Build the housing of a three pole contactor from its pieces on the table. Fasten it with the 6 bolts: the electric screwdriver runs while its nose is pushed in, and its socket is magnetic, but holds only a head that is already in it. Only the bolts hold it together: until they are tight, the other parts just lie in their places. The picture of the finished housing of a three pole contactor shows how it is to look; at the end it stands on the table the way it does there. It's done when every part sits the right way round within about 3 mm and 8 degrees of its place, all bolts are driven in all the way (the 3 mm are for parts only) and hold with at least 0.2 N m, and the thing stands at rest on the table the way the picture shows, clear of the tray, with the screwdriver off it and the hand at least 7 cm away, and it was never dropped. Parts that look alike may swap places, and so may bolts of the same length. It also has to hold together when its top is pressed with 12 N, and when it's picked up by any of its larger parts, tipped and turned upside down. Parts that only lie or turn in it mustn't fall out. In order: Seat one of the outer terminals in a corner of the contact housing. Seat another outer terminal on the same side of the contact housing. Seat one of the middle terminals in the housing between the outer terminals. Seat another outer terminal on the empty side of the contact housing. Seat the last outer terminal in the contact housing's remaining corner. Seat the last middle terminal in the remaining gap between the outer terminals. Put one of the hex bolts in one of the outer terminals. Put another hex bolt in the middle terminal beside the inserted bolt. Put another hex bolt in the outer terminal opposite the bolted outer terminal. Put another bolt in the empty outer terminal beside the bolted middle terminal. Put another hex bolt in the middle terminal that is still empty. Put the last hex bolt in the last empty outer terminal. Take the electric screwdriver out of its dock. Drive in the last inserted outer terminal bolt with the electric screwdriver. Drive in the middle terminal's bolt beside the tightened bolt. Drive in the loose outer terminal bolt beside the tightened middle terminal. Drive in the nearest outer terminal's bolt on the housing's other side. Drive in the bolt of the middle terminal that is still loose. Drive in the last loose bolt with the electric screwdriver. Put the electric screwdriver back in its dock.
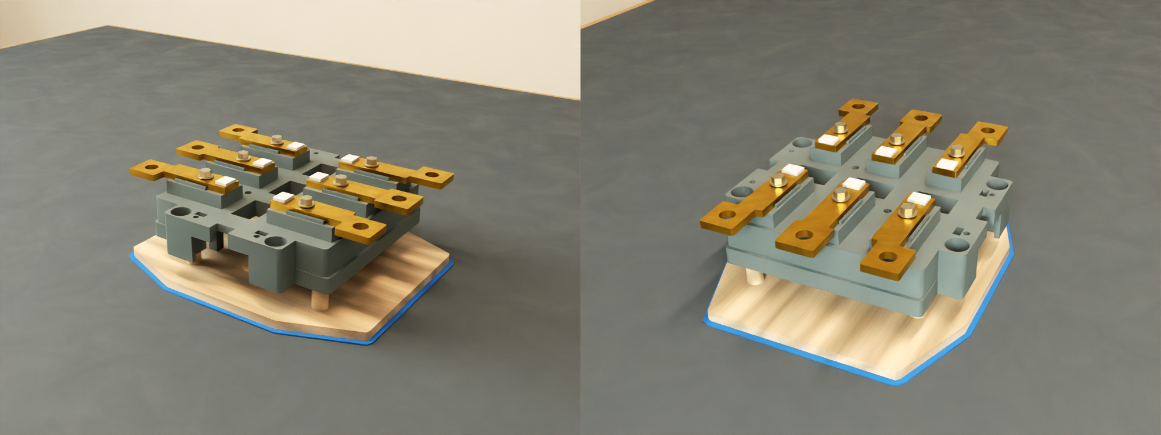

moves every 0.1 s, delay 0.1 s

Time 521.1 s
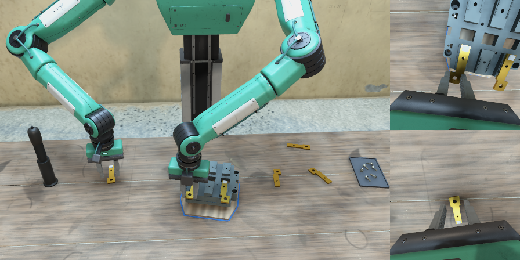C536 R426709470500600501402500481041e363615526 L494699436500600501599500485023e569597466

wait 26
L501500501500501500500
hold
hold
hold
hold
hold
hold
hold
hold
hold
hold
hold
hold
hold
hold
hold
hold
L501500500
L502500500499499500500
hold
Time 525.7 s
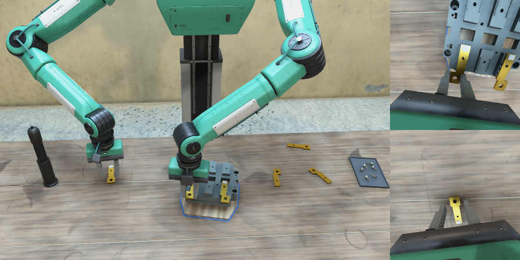C536 R426709470500600501402500481041e363615526 L494699436500600501599500484023e569598466

hold
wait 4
Le499507503
hold
hold
hold
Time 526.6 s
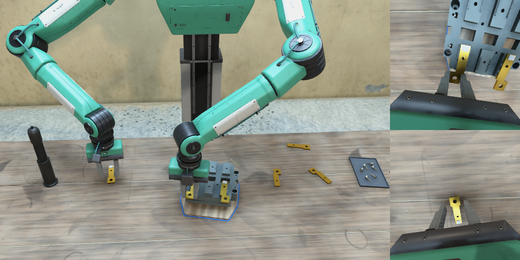C536 R426709470500600501402500481041e363615526 L494699436500600500599500485023e570599467

hold
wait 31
R501500501 L502500500500500500514
R501503501 L502500500500500500513
R502507501 L501500501
R502510501499501501500
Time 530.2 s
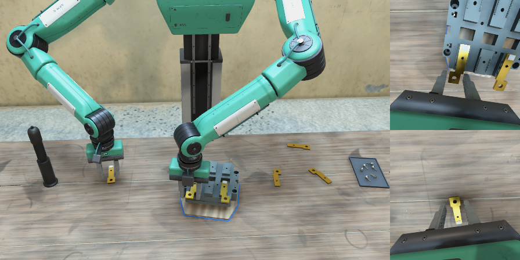C536 R426710470500600501402500481041e363615525 L494699436500600501599500485037e570599467

R501512501
R501509501
R500506501
hold
hold
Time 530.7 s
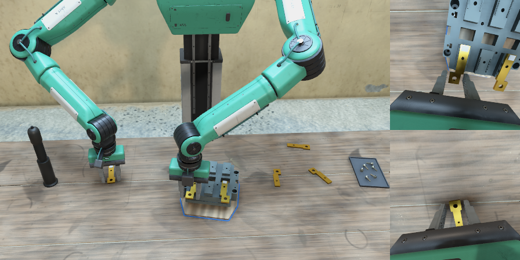C536 R426715470499600500402499482041e365618525 L494699436500600500599500485036e570599467

R501499501500500500460
hold
hold
hold
hold
